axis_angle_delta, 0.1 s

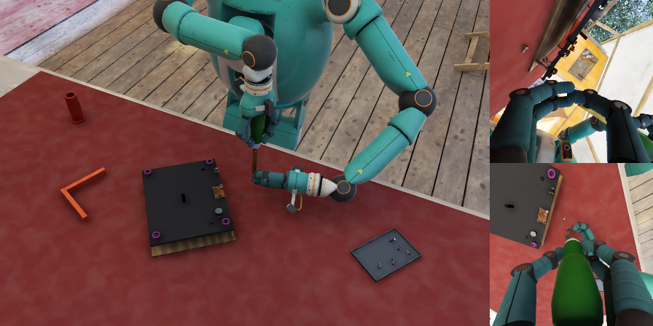R 434 177 226, -1 0 -100, -91 42 1, 18, tips 0 -17 145, 12 21 146, -12 14 146. L 433 167 92, 26 -97 0, 58 16 80, 0, tips 0 3 128, 12 -4 130, -12 -4 131. Base. Camera 1147 494 918, -64 -31 -70, -44 90 1

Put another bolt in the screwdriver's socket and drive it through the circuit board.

right position: 0.0 0.0 0.6; gripper: 0.3; thumb: 0.0 2.2 -1.1; index: 0.0 -2.2 -0.9; middle: 0.0 -1.2 -0.5
left position: 0.0 0.0 0.0; thumb: 0.0 -0.3 -0.2; index: 0.0 0.4 -0.2; middle: 0.0 0.3 -0.3
base: 0.0 0.0 0.0
